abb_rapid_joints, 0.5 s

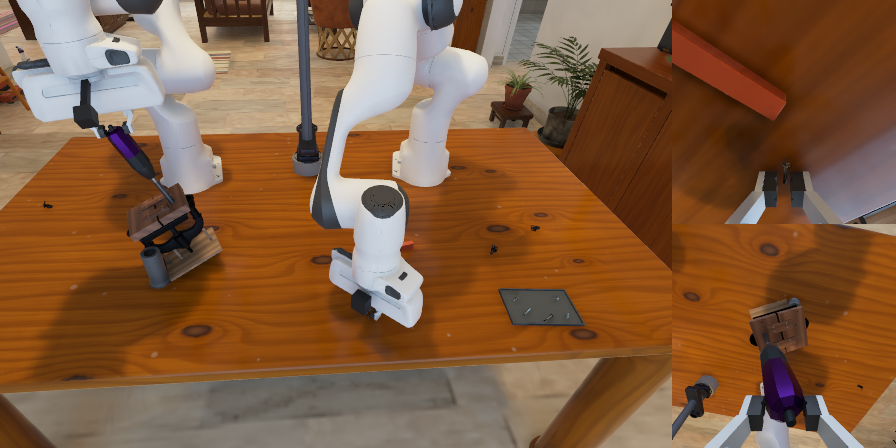R joints 2 -28 0 142 4 69 -10, 447 -337 360, -5 6 -100, 19 -98 -7, 32. L joints 43 40 -18 115 25 28 -35, 601 120 16, 1 0 -100, 67 74 0, 11. Camera 1118 3 669, -78 6 -63, 7 100 1
T_ROB_R: MoveAbsJ [2.0,-27.9,-0.2,141.9,3.6,68.6,-10.4], vmax, fine, tool0;
T_ROB_R: g_MoveTo 31.5;
T_ROB_L: MoveAbsJ [43.3,40.4,-18.0,114.8,25.0,28.3,-35.3], vmax, fine, tool0;
T_ROB_L: g_MoveTo 10.6;

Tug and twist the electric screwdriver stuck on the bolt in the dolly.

T_ROB_R: MoveAbsJ [2.0,-28.3,-0.2,141.5,3.6,69.0,-10.3], vmax, fine, tool0;
T_ROB_R: g_MoveTo 24.0;
T_ROB_L: MoveAbsJ [43.6,39.4,-18.4,115.2,24.5,28.8,-35.0], vmax, fine, tool0;
